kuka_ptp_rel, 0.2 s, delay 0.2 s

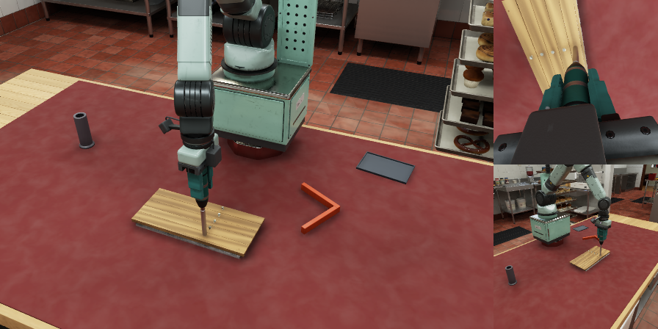R joints 0 39 13 109 -15 33 -67, 459 48 168, 0 0 -100, 100 -1 0, 32. Camera 1157 458 811, -74 -32 -59, -39 92 -1

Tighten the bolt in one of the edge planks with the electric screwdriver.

PTP_REL {A1 0.04, A2 0.13, A3 0.02, A4 -0.28, A5 0.00, A6 0.16, A7 -0.07}
GRIP(0.5)
